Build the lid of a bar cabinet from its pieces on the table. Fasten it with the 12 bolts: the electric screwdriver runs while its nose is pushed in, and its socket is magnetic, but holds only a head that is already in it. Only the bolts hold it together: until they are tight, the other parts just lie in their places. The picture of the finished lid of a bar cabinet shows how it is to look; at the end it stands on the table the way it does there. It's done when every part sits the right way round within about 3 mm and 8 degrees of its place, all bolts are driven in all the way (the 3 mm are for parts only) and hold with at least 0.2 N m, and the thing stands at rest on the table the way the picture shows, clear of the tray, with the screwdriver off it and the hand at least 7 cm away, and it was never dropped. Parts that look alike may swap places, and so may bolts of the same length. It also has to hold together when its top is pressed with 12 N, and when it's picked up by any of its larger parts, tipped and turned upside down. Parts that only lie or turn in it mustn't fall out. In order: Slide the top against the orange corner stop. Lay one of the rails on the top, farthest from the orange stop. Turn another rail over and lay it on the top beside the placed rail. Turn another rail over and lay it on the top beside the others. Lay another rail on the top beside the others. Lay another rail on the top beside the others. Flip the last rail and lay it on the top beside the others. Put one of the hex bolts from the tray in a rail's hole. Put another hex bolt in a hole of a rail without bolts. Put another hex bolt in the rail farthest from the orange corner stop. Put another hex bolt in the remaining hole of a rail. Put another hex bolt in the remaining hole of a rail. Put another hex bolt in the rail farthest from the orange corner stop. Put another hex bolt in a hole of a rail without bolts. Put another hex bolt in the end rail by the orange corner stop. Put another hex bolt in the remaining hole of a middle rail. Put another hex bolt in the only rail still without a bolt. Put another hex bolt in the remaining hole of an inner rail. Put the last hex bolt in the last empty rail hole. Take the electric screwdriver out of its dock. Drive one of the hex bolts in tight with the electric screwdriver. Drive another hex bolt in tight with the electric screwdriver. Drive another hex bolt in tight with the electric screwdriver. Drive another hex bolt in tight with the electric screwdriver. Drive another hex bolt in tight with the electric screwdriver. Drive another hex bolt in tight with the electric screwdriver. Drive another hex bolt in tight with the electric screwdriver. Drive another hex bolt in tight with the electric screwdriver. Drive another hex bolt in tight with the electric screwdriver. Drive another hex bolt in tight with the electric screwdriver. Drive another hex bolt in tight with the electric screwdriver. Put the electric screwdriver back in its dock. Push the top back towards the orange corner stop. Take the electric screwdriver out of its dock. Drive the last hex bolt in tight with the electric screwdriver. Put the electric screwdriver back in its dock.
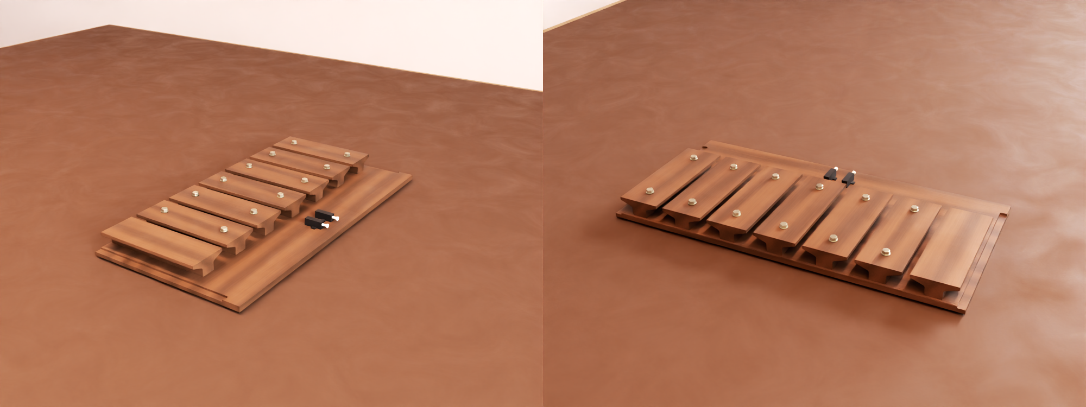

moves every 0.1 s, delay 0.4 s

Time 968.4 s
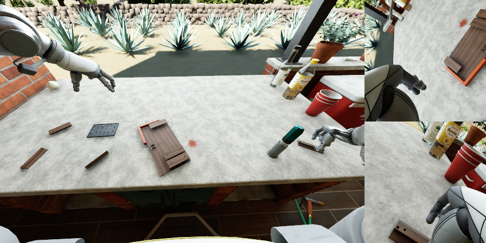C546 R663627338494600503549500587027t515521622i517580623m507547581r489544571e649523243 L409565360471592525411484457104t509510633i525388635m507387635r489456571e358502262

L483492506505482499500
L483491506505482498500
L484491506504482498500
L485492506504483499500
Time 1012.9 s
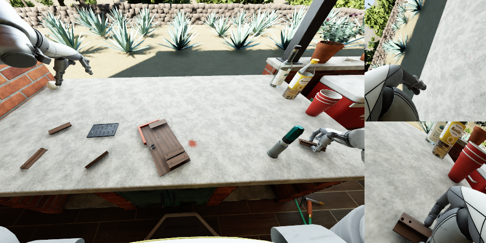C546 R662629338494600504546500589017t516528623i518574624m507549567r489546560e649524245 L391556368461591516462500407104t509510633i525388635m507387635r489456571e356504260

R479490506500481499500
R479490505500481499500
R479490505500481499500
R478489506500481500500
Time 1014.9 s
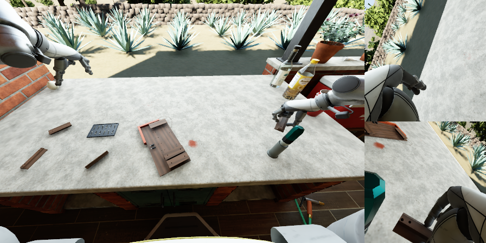C546 R617605352503600500421503562017t516528623i518574624m507549567r489546560e647521259 L391556368461591516462500407104t509510633i525388635m507387635r489456571e356504260

R478491505501482496500
R479491504501482495500
R479491504501482495500
R479491505501482495500
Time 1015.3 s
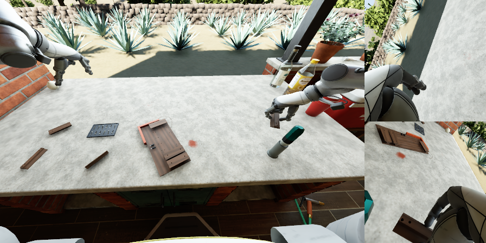C546 R609601355509600502408507538017t516528623i518574624m507549567r489546560e646521267 L391556368461591516462500407104t509510633i525388635m507387635r489456571e356504259

R479492505501483494500
R479493505501483494500
R479492505502482494500
R479492505502482494500
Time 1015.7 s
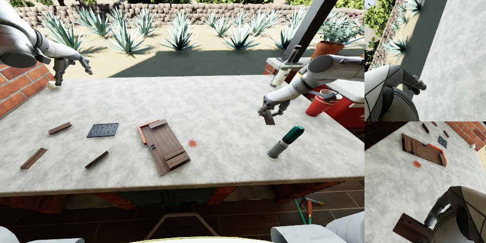C546 R600597357515599507402514511017t516528623i518574624m507549567r489546560e643521275 L391556368461591516462500407104t509510633i525388635m507387635r489456571e356504259

R479492504502483494500
R479492504503483494500e487495520
R479493504504483494500
R479492504504483494500
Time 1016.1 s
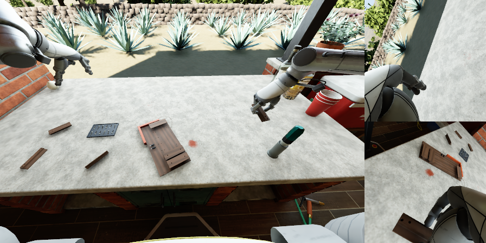C546 R591594360521597514404523485017t516528623i518574624m507549567r489546560e639520284 L391556368461591516462500407104t509510633i525388635m507387635r489456571e357504259

R479493503505483494500
R479494503506483495500 L502499499500500499500
R480494504507483496500 L505499500499500498500
R481494504507484496500 L511499501498500496500
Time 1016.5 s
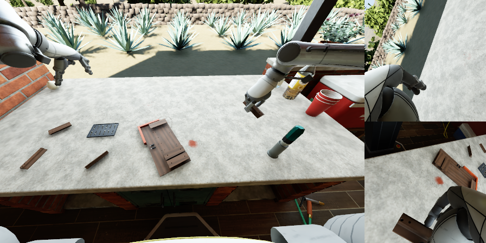C546 R582591363524594524413532462017t516528623i518574624m507549567r489546560e635519291 L391556368461591516462500407104t509510633i525388635m507387635r489456571e357504259

R481495503508484496500 L521499503497500493500
R480495503508483497500e492496509 L530499505496500489500
R481494504509483497500 L539500507495500486500
R482494504509484498500 L545501509494500485500
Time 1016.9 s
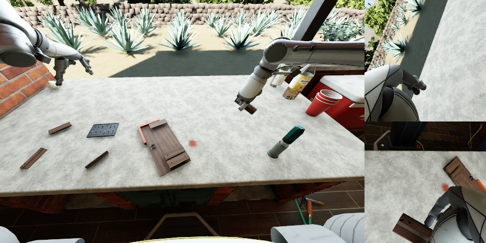C546 R573588365523589539429543444017t516528623i518574624m507549567r489546560e631518297 L392556368463592515462500407104t509510633i525388635m507387635r489456571e357504260

R481496503509484499500 L547501510494500484500e517491527
R481496503510484499500 L546501510494500483500
R482494503510484499500 L542502509493500482500
R483494504510484499500 L539504508493500482500
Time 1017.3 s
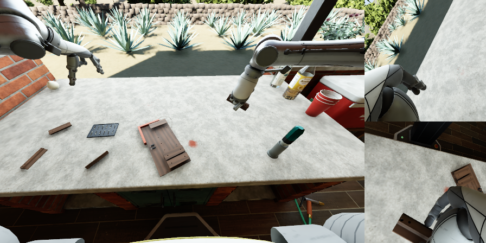C546 R564586368516582555447554435017t516528623i518574624m507549567r489546560e628517300 L405557370477597510462500407104t509510633i525388635m507387635r489456571e360501266

R483495504511485500500 L536504508494500483500e512502522
R482495503511485501500 L535505508494500483500
R483495503511484501500 L534505508494500482500
R483496504511484501500e500503501 L533506508493499482500
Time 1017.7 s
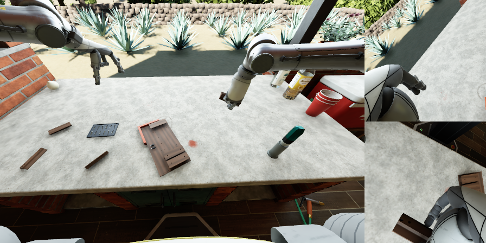C546 R555584371503573568465564432017t516528623i518574624m507549567r489546560e626517302 L425558375502600499463500407104t509510633i525388635m507387635r489456571e367498277

R483497504511485502500 L531506507493499483500
R484497504512485502500 L529506506494500483500
R484497504512485502500 L528506506494500483500e505519520
R484497504511485502500 L527506506494500482500
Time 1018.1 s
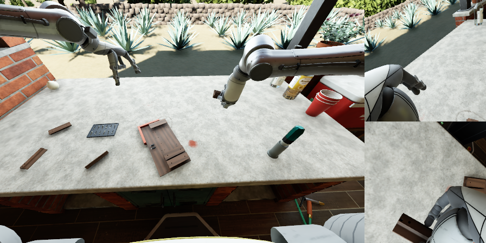C546 R547581373486561578480575437017t516528623i518574624m507549567r489546560e626518303 L442560378527596489463500407104t509510633i525388635m507387635r489456571e371500286

R484497506511485503500 L526506506493499482500
R484497506512485504500 L525507506493499483500
R484497505512485504500 L525507506494500483500
R484497505512485504500 L525508505494500482500
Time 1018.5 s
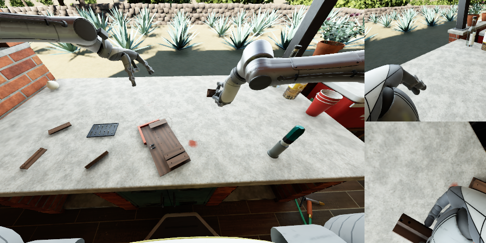C546 R539580375468549581491584446017t516528623i518574624m507549567r489546560e627520302 L455562381548586481463500407104t509510633i525388635m507387635r489456571e374507294

R484496506512485504500 L525509504493500482500e504545518
R485496506512486504500 L525510504493500483500e504550517
R485497506512486504500 L524510504493499483500
R485497505512485504500 L524510504493499482500e509553513
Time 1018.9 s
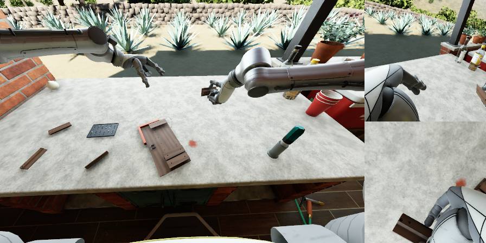C546 R530578379446532578498592461017t516528623i518574624m507549567r489546560e628525303 L469564384570566472463500407104t509510633i525388635m507387635r489456571e375519302

R484498505512485504500e495505505 L525511503493500482500e513559512
R484497506511486504500 L525510504494499483500e516559510
R485497506510487504500 L525509503494499484500e519559508
R488496505509489503500 L526506500494500485500e521553506
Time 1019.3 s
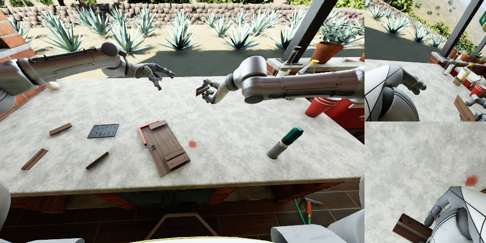C546 R522578381428515568500598478017t516528622i518574624m507549567r489546560e628530304 L481569387584543466463499407104t509510633i525388635m507387635r489456571e377539309

R491498503507492502500 L527506497495500489500e521542505
R494498502504495501500 L524504495498499493500
R498498500502498501500 L518501494
L511500495
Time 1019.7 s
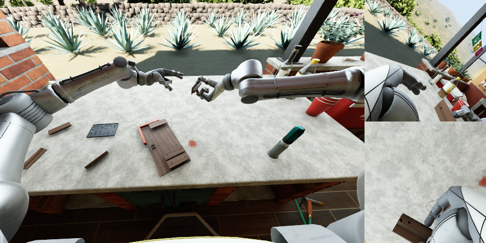C546 R515575384415501552497600494017t516528622i518574624m507549567r489546560e626530306 L492570389592517464463500407104t509510633i525388635m507387635r489456571e383561313

L505499496500500500500
L501499498
hold
hold
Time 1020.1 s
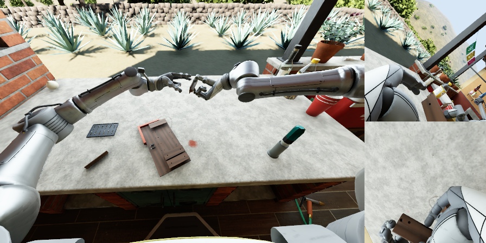C546 R512574385411495545495600501017t516528622i518574624m507549567r489546560e625530307 L502572388593505464464500407104t509510633i525388635m507387635r489456571e389572314

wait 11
Rt504515496
Rt504515496
Rt504515496
Rt504515495
Rt504515495i502485494
Rt504515495
